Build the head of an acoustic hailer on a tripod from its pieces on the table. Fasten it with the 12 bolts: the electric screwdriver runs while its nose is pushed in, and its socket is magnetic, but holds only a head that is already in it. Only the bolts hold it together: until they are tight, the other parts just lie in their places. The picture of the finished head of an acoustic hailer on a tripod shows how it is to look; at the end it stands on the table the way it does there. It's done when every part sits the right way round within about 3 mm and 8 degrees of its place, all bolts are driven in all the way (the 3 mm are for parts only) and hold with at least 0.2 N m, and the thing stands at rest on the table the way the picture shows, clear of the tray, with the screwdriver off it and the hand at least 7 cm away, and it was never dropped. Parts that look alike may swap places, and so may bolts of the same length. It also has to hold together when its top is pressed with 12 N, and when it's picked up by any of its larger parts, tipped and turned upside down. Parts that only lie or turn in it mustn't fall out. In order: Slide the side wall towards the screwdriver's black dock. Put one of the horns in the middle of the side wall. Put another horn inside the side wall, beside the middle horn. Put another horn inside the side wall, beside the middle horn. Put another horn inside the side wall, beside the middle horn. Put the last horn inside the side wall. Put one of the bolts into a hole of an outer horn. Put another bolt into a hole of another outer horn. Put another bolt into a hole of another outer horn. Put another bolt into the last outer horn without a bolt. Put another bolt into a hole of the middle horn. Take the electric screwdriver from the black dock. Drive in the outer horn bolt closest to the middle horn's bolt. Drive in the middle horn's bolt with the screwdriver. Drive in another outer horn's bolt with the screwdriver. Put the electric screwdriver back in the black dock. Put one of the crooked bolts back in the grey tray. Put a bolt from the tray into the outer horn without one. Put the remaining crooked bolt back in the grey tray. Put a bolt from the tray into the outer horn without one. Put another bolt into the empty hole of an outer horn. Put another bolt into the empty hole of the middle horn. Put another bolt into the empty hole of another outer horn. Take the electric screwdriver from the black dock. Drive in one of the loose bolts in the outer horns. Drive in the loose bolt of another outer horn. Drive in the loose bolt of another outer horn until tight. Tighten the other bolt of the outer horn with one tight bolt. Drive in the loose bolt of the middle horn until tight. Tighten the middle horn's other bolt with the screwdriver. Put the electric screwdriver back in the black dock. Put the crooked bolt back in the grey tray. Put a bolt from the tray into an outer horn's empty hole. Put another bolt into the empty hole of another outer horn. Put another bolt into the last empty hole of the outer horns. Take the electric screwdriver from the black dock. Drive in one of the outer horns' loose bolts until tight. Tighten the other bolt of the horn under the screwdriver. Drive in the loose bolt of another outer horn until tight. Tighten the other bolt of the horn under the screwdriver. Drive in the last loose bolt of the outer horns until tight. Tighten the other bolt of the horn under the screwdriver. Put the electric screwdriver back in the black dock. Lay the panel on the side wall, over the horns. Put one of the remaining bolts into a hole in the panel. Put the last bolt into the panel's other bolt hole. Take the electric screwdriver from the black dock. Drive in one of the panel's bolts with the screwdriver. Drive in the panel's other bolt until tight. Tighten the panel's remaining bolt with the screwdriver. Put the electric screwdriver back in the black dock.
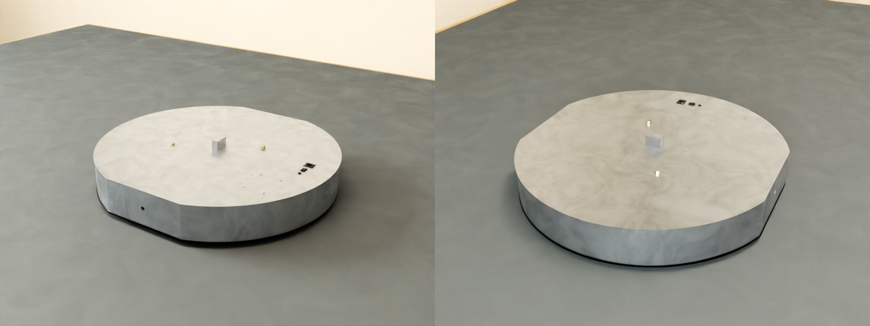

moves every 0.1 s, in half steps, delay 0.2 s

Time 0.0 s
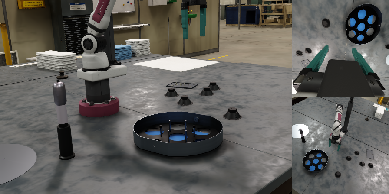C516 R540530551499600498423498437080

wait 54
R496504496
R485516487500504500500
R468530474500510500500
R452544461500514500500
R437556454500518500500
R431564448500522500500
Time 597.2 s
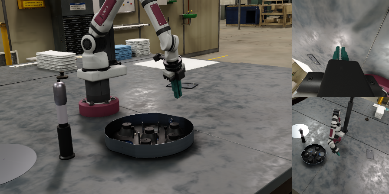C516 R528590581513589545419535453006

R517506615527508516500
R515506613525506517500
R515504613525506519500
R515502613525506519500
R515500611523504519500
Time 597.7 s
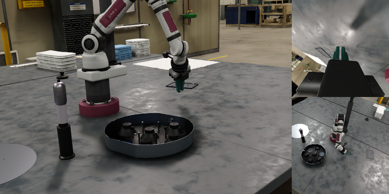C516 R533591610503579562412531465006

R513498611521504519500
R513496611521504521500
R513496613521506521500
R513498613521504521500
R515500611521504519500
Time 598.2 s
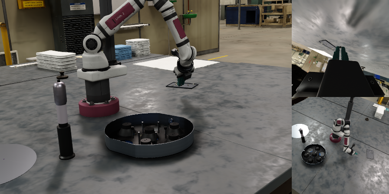C516 R537591638492566575406519473006

R514500609519504519500
R514504609519504519500
R513508611517504519500
R510516606517504517500
R510524596515504515500
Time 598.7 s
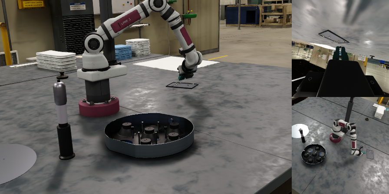C516 R540592666483551584403506477006

R509532578513504513500
R507538556509502510500
R504540530506502506500
R503536510
R502528502
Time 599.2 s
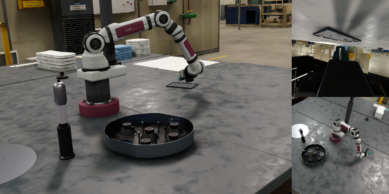C516 R543599686478540589403497477006

R502520500
hold
hold
hold
hold
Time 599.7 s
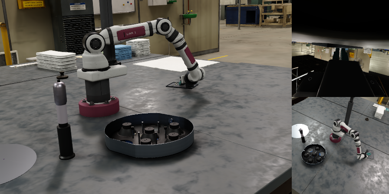C516 R543604686479539590402496479006

hold
R500500500500500500514
R500500500500500500506
hold
R500500500500500500494
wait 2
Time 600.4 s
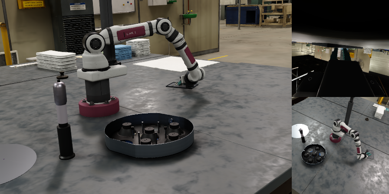C516 R543604686479539590402496479012

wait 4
R500500500500500500503
hold
hold
hold
R500500500500500500496
hold
hold
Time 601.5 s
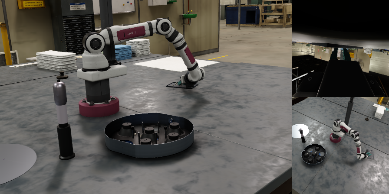C516 R543604686479539590402496478016

hold
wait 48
R500494500500498500500
R498482500500496500500
R498478502500490500503
R500486504500482500500
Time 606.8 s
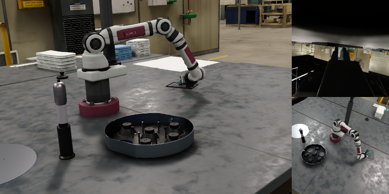C516 R543602686478539589403497477012

R502498504500480500500
R500508502500484500495
R498512500500492502500
hold
R500502500500500500500
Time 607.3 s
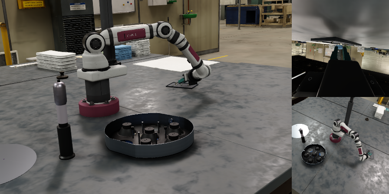C516 R543602687466539586407496464010

hold
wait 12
R500504498
R500508498
R500510500
R500508500
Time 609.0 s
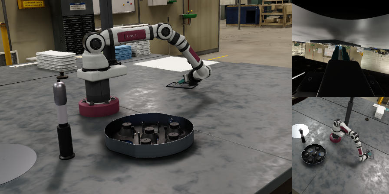C516 R543603687466539586407496464010

hold
hold
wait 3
R500502500
hold
R500502500
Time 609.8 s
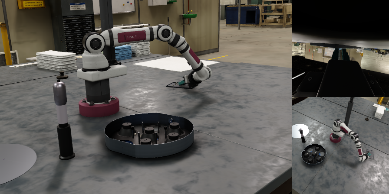C516 R543604687466539586407496464010

hold
R500502500
hold
R500504500
hold
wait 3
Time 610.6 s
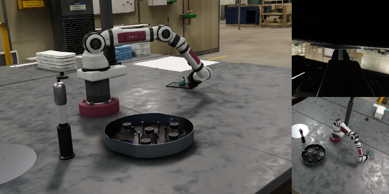C516 R543604687466538586407496464010

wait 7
R500504500500500500496
hold
R500504500498500500497
hold
hold
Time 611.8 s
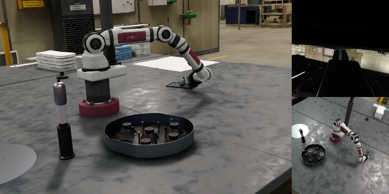C516 R543604687466538586407496464006

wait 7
R498502500
R498484498498500498500
R500462492498500496500
R498448466496500492500
R494448434491500486500
R491460410489500483500
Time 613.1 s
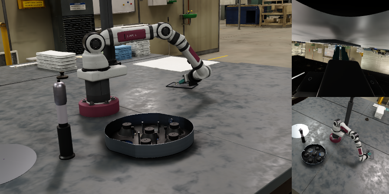C516 R543599686467540586406497465006

R488474397487500481500
R487490391487498481500
R485496387485498481500
R485498387485498479500
R485498389483498479500
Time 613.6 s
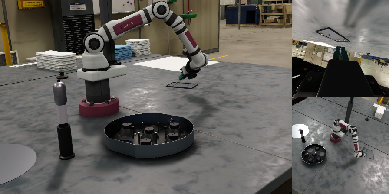C516 R540592661476553582406510466006

R485498387483498479500
R487498385481498479500
R485498383481496479500
R485498385479496479500
R485498385479496479500
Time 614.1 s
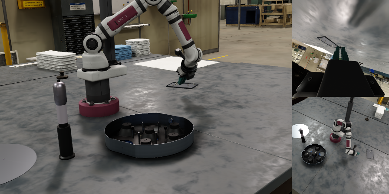C516 R536591632488567573409523464006

R485498385477496479500
R485500381477496479500
R485500379475496481500
R483500381475496481500
R481500383475496481500
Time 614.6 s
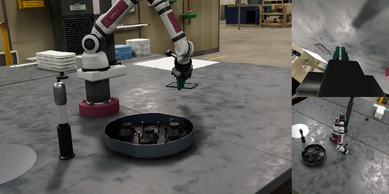C516 R532590603501580560416533458006

R479500383473494484500
R479498381471494486500
R479496379471494488500
R479498379471494488500
R479498379471492490500
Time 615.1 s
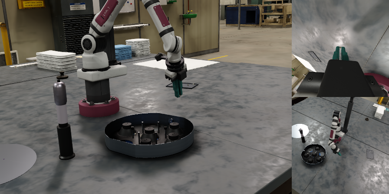C516 R527589573513590542423535447006

R477498383471492492500
R473496381470492496500
R469496382470492498500
R467494380472492500500
R469492378472492502500
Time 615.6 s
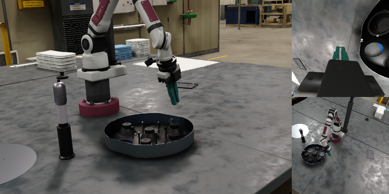C516 R520589544518596521430528435006

R471494378472492506500
R471498382474492508500
R471506388477492509500
R472516395479494509500
R477530417483494509500
